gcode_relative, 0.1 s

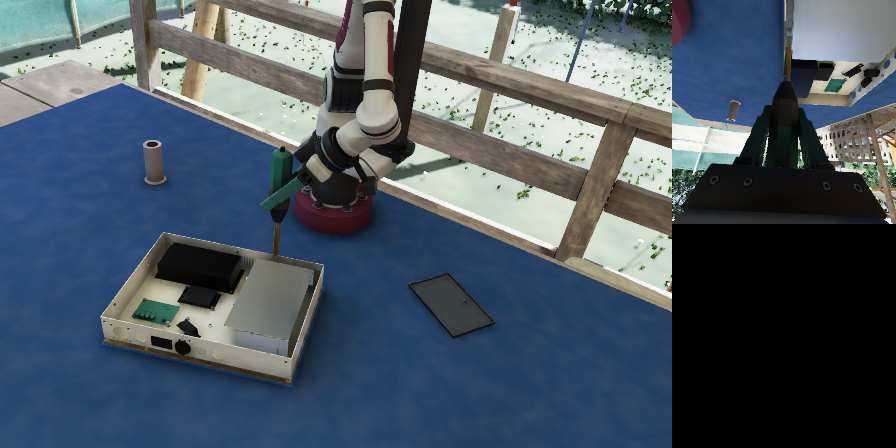R 270 33 189, 19 -63 -75, 95 30 0, 34. Camera 969 546 768, -71 -39 -58, -54 84 9

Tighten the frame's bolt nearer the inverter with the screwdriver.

G91 G1 X0.2 Y0.3 Z-1.2 A0.0 B0.0 C0.0 S0.0
